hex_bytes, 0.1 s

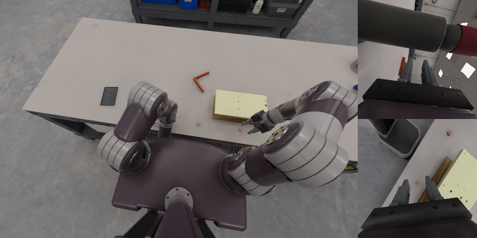R 367 738 269, -33 94 2, -54 -21 81, 42. L -51 790 447, 15 -1 99, 0 -100 -1, 26. Base. Camera 874, 0 92 40, 100 0 0

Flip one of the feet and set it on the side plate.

7EF80B84277585797A956800800800800800800B8A800800800
